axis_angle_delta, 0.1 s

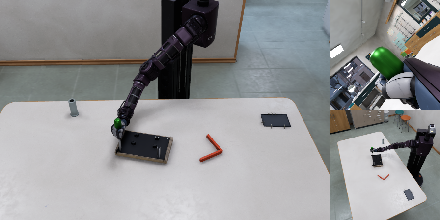R 70 -787 182, 88 -46 9, -47 -87 14, 0, tips 30 54 86, 17 31 58, 5 30 58, -7 26 54, -18 26 52. Base. Camera 819 -1646 1328, -39 64 -66, 85 53 1

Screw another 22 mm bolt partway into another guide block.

position: -0.1 0.2 0.4; rotation: 0.14 -0.43 0.89 1.1; thumb: -0.1 0.1 -0.2; index: 0.0 0.9 -1.1; middle: 0.0 1.0 -0.8; ring: -0.2 1.0 -0.8; little: 0.0 0.8 -1.1
base: 0.0 0.0 0.0
